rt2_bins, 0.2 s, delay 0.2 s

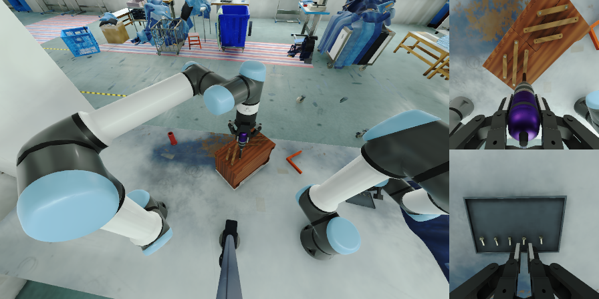R 355 -698 39, 0 1 -100, 12 99 1, 10. L 355 -4 370, -1 0 -100, 0 -100 0, 35. Camera -87 11 856, 60 9 -80, 15 -99 0

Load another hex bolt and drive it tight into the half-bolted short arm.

0 128 128 126 128 128 128 225 128 128 128 128 128 128 178
